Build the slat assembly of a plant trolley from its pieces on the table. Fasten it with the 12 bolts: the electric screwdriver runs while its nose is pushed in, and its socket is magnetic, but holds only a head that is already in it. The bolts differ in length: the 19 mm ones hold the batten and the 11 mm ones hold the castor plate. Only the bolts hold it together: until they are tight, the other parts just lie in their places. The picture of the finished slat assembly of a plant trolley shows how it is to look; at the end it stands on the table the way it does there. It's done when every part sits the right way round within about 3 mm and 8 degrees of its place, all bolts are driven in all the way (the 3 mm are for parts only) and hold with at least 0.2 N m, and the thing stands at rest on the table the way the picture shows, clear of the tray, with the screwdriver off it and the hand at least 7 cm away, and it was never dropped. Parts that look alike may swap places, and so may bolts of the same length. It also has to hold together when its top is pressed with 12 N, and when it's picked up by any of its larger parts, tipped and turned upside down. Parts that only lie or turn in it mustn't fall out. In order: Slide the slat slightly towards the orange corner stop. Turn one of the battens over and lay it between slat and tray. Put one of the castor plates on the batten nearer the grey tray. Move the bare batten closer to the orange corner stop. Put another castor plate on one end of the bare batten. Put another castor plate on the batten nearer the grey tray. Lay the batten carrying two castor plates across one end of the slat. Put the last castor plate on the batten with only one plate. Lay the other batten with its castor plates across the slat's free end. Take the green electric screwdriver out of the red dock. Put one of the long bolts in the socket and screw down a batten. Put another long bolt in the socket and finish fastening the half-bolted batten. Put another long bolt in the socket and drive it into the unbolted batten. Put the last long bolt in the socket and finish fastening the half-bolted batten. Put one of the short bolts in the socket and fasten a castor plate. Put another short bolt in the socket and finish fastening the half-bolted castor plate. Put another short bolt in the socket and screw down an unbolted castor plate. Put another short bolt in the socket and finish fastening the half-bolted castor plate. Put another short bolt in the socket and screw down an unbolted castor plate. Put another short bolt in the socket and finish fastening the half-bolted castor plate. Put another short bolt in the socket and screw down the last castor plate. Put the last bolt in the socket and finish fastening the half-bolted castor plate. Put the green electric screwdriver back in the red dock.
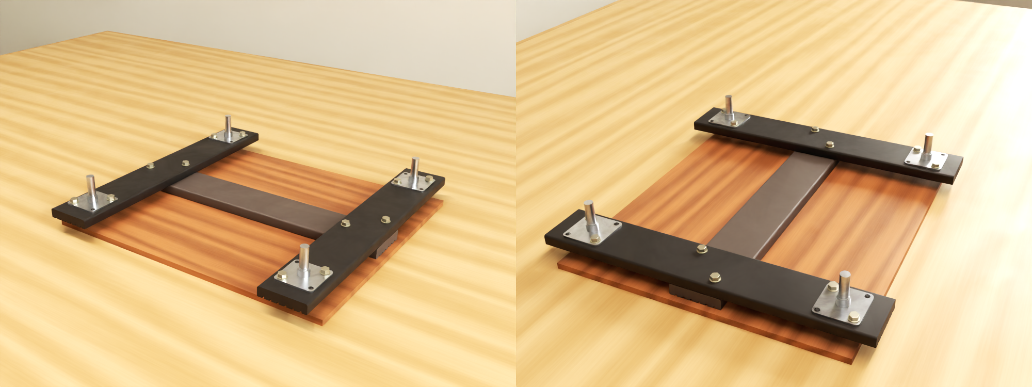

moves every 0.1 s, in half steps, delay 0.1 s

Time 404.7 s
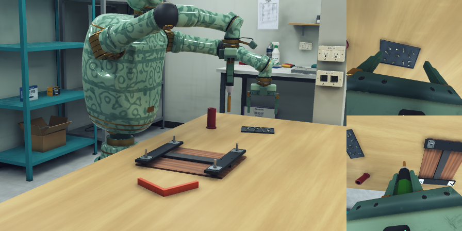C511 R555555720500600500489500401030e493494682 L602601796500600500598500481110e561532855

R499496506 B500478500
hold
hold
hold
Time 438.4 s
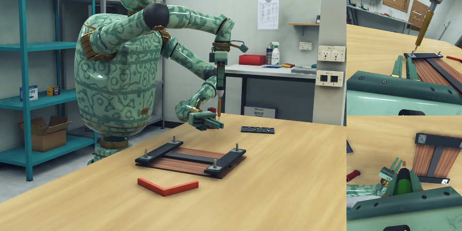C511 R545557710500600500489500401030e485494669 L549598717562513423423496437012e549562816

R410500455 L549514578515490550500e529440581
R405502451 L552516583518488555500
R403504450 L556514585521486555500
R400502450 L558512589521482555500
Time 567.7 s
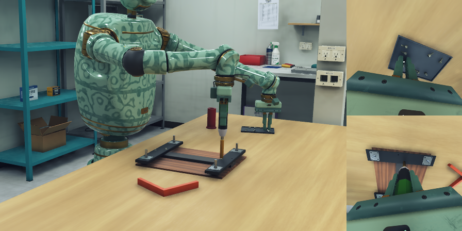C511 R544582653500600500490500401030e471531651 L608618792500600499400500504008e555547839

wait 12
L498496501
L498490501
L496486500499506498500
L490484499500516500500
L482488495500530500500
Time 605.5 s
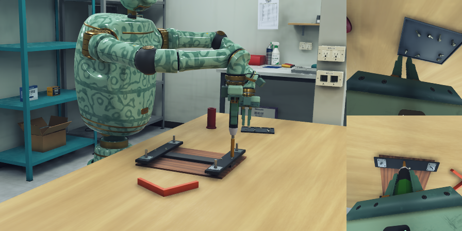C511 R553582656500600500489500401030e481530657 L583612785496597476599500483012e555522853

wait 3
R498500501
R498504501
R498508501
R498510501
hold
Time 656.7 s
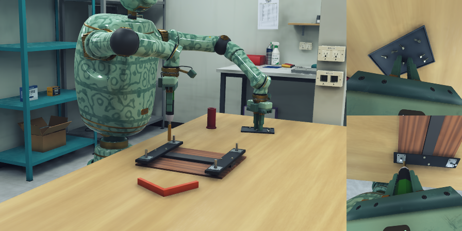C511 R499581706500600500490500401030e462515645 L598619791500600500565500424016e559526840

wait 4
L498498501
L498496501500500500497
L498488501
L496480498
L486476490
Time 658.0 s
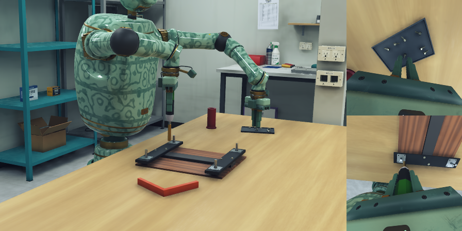C511 R499581706500600500490500401030e462515645 L595614788500600500565500424013e559522840

hold
hold
hold
L498500501
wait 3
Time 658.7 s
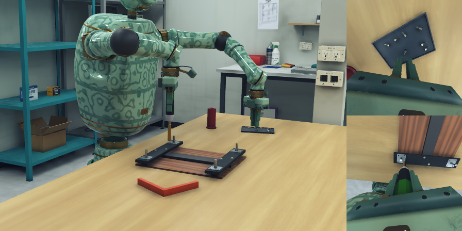C511 R499581706500600500490500401030e462515645 L594613787500600500564500424013e559522840

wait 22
L502502503500498500500
L503506505
L503508505500498500500
L502510503
L499512503
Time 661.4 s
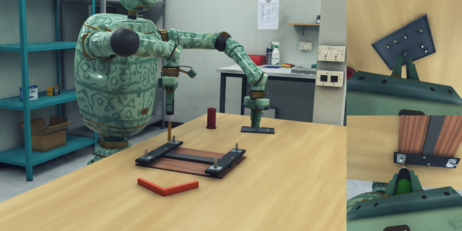C511 R499581706500600500490500401030e462515645 L594614788500600500565500424013e559523840

L498512501
L498510501
L500510500
L500510500
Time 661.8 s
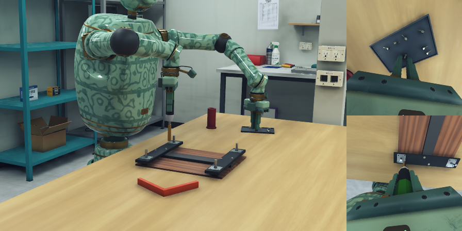C511 R499581706500600500490500401030e462515645 L594617788500600500566500424013e559524839

L500508500
L497506499
hold
hold
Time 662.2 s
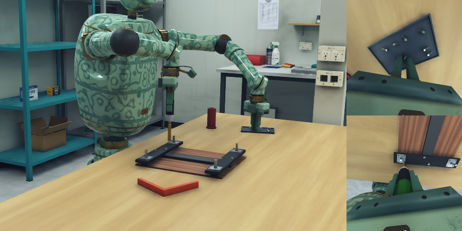C511 R499581706500600500490500401030e462515645 L594619788500600500566500424012e559525839

L497500499500500500495
hold
L500500500500500500497
hold
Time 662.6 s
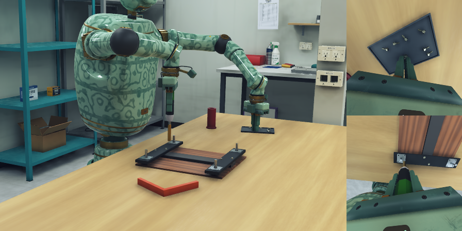C511 R499581706500600500490500401030e462515645 L594619788500600500565500424003e559525839

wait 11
R498494501 L498498501
R498486501 L498494501
R500474500 L499484498497500499500
R500456500 L495474492495504496500
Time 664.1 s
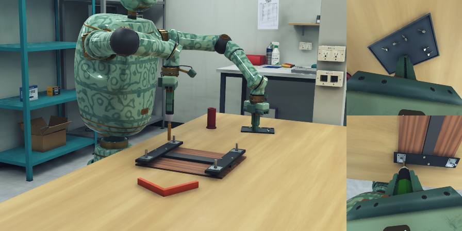C511 R499580706499600500490500401030e462514645 L594619788500600500565500424003e559525839

R506442501 L488470477492514491500
R518438503 L478472457485526484500
R539444506 L467476436477536474500
R563456510 L456480419471546466500e495494518
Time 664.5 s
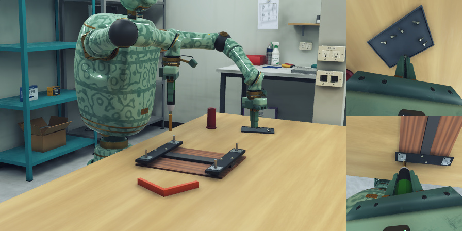C511 R500570706500600500490500401030e461507646 L592613783506600494558491419003e558522842

R582464510 L449482407472552459500
R595470511 L447484404474554455500
R602474512 L447486404475552452500
R604476515 L447482404476550447500
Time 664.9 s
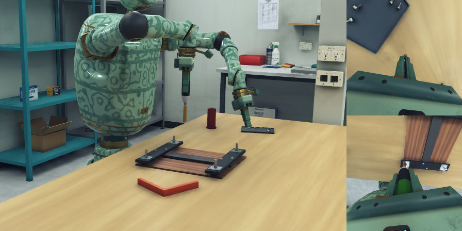C511 R516562708499600500490500401030e471502652 L582610765526592470520464409003e558523844

R603478518 L445480405480546442500
R603480518 L445478405482544438500
R598486514 L445478405484540437500
R582494510 L444478408486536433500
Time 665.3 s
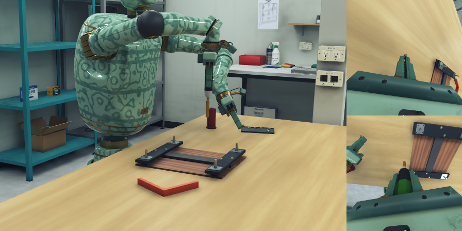C511 R538558711499600500490500401030e484501664 L571606746544572446473454416003e558534839

R561502507 L444478410490530431500e492568427
R535512504 L443476413490526428500
R516518499 L442476416491522430500
R506514498 L445478424495518435500e474552417
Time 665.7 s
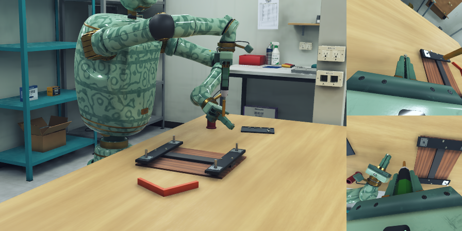C511 R551559713499600500490500401030e491503672 L560602727558542430436470429003e556547825

R499508498 L451482437496512446500
L464488454496508460500
L479494473497504476500
L491498489
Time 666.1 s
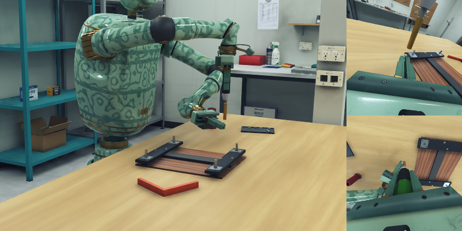C511 R552561712500600500490500401030e492505672 L550598714562516423422496437003e551556810

hold
L498498501500500500500
hold
hold
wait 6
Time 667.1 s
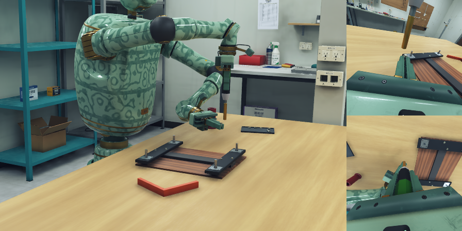C511 R552561712500600500490500401030e492505672 L549598712562513422422499438003e550558808

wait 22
R494500502
R482504505502502499500
R477508505
R483508503
R494508502
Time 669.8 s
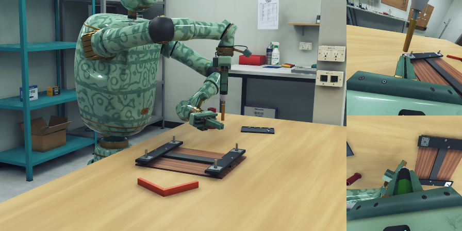C511 R549562713500600500489501401030e490505670 L549598712562513422422499438003e550558808

R498506501
R497504499
R497502499
R498504501
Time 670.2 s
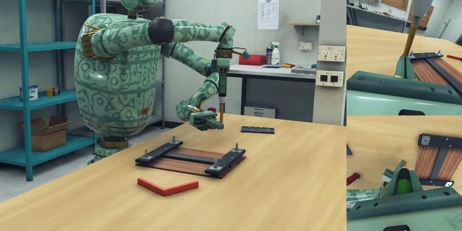C511 R549564713500600501489501401030e490506669 L549598712562513422422499438003e550558808

R500506500
R498510501
R497512499
R497512499
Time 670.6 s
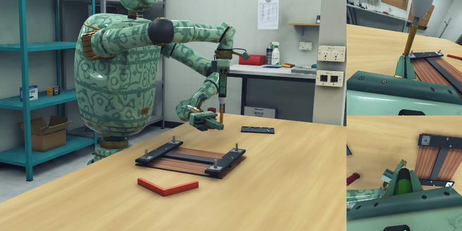C511 R549565713500600501489501401030e490507669 L549599712562514423422499438003e550558808

R500510500
hold
R498506501
hold
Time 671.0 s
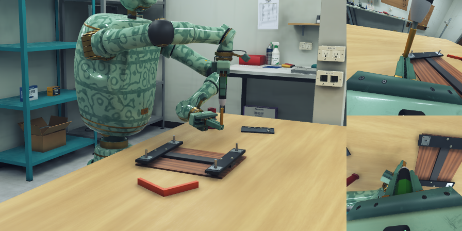C511 R549566713500600500489500401030e491508669 L549599712562514423422499438003e550558808

hold
hold
hold
R498502504
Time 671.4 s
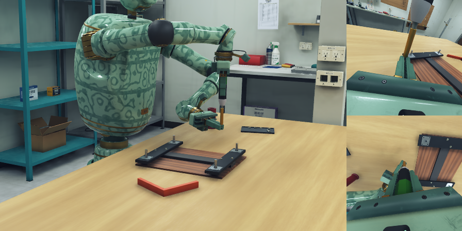C511 R549567712500600500489500401030e490508669 L549599712562513422422499438003e550557808

R497498502
R497496502
R498494501
R499494503
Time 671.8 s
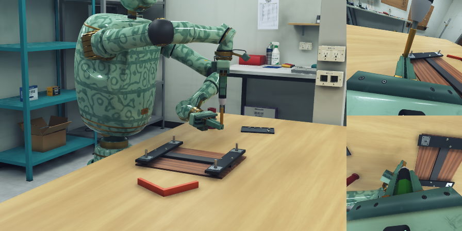C511 R549566712500600500489500401030e490507669 L549598712562513422422499438003e550558808

hold
hold
hold
hold
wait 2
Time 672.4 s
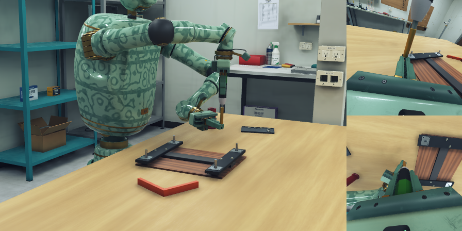C511 R549565713500600500489500401030e491507670 L549598712562513422422499438003e550558808

hold
hold
hold
hold
hold
R498496501
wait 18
L500500500500500500514
L500500500500500500513
hold
L497498499
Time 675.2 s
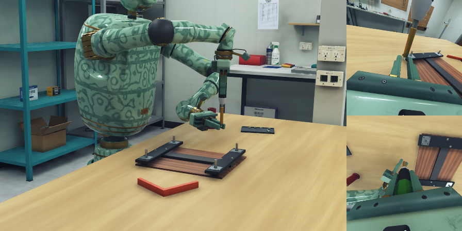C511 R549565713500600501489501401030e490507669 L549598712562513422422499438016e550558808

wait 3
R498496501
R498492501
R498484501 L499498503
R498478501 L498498504500500500497
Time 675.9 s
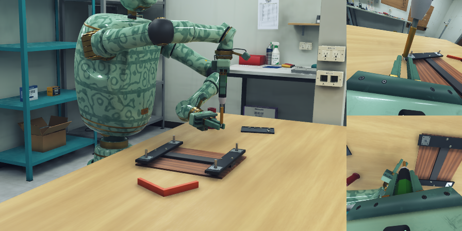C511 R549565713500600501489501401030e490507669 L549598712562513422422499438016e550558808

R488474500 L495498508500500500507
R477474498 L493500516503500501500
R455480495e476490473 L500500531506500506500e511486521
R433486495 L512502545511500510500
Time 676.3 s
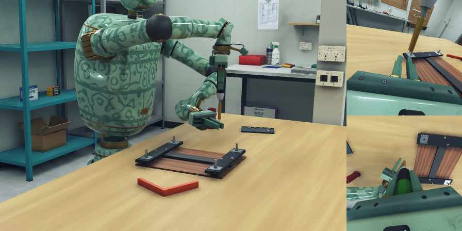C511 R546560712500600501489501401030e489504668 L548598715562514423422500438013e550558810

R413496493 L530506559518500517500
R399504493 L546512570525498522500
R391508493 L558512577529498527500e532418565
R392504490 L563512578530498529500
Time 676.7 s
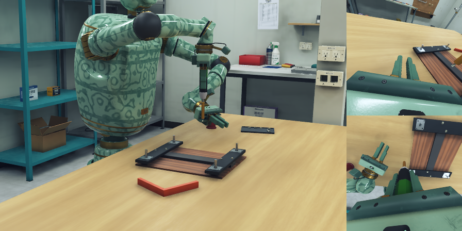C511 R527560711501600500489501401030e479502659 L556600727559533426422498437013e555549820

R406508490 L566512582533498529500
R423514490 L564512587533498529500e506422577
R445526495 L564512590533498529500e496436580
R466536498 L564510590533498529500e489446573
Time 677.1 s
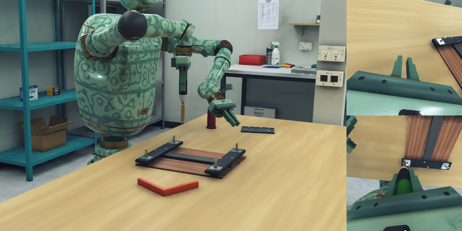C511 R510563709501600501489501401030e468502651 L569603745550559437424497435013e559532835

R484546501 L565508589533498529500e487450558
R496548500 L564508587533498529500e489454542
R500544500 L563510585533498529500e491458527
R500538500 L562508587534498528500e493470516
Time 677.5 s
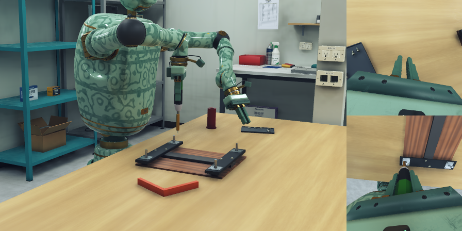C511 R507573709500600501489500401030e467507649 L582605763537581454425496434013e557522848

R498526501 L560506585533496526500e495488510
R496518500 L560506585533496526500e499508506
R498506501 L562506587534498528500
R500502500 L558504589534498528500e508512483
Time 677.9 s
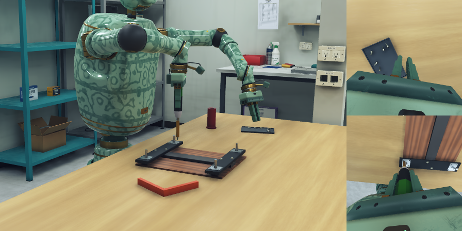C511 R507579709500600501489501401030e468512648 L596606780521594475428497431013e556519851

L554504579530498526500e510522475
L547512572528498522500
L536520553522498517500
L524526534516498511500
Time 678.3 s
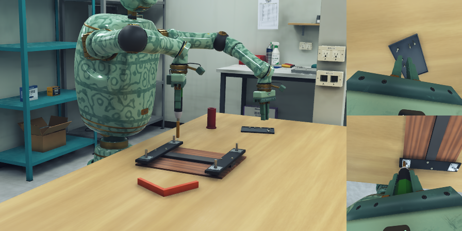C511 R507579709500600501489501401030e468512648 L607608796504600494429499429013e557522847

L512526519
L503520508
L499510503
hold
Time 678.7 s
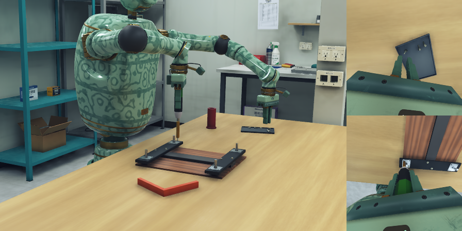C511 R507579709500600501489501401030e468512648 L609613799500600499430500429013e558526842

hold
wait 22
R501500502
R503502505
R503504505
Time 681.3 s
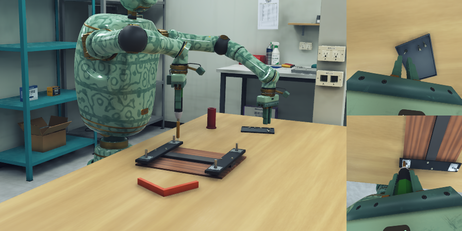C511 R507579709500600501489501401030e468512648 L609613799501600500430500429013e558526842

R502502503499498498500
R498502501
hold
R498502501
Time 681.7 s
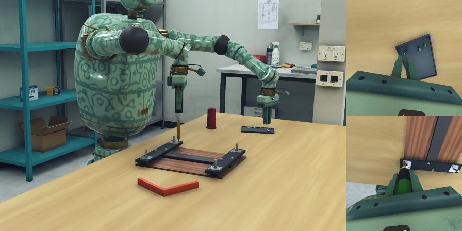C511 R508580709501600500490500401030e469513649 L609613799501600500430500429013e558526842

R500502500
R500504500
R500504500
hold
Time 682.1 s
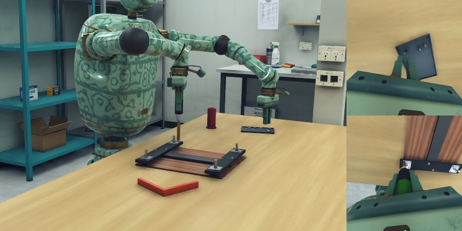C511 R508581709500600500490500401030e469514649 L609613799501600500430500429013e558526842

R500502500
R498502501
R498502501
R500498500
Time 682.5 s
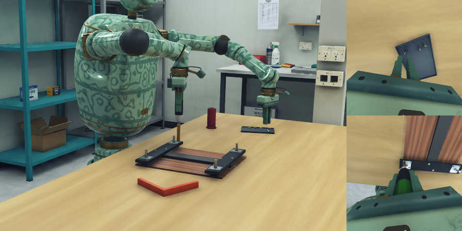C511 R508582709500600500490500401030e469514649 L609613799501600500430500429013e558526842

R500498500
hold
hold
hold
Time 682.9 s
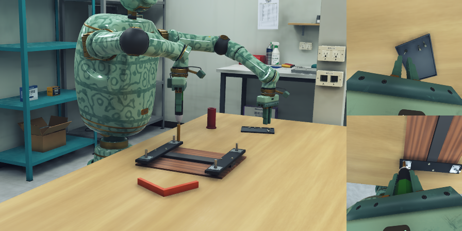C511 R508582709500600500490500401030e469514649 L609613799501600500430500429013e558527842

hold
hold
hold
hold
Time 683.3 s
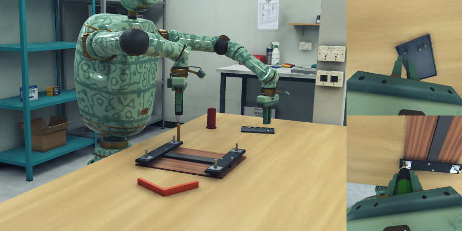C511 R508582709500600500490500401030e469514649 L609613799501600500430500429013e558527842

R500500500
R500504500
R500506500
R500506500
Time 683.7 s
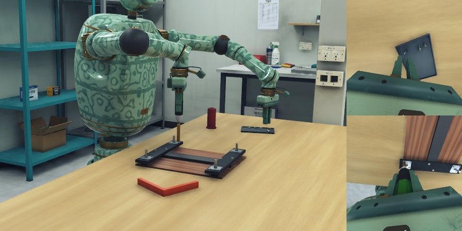C511 R508582709500600500490500401030e469514649 L609613799501600500430500429013e558526842

hold
R498506501
hold
hold
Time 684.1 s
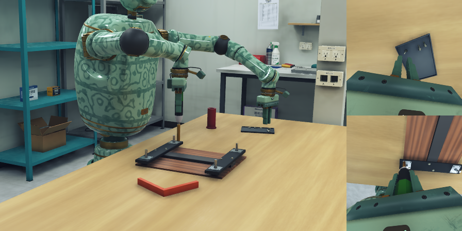C511 R507583709500600500490500401030e470515649 L609613799501600500430500429013e558527842

R500504500
R500506500
hold
R500506500
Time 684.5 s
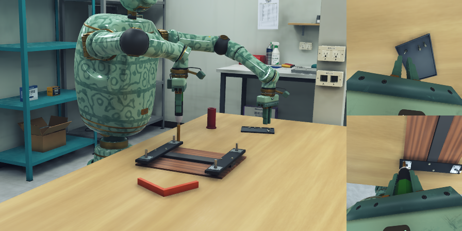C511 R508583709500600500490500401030e470515649 L609613799501600500430500429013e558527842

hold
hold
R500506500
hold
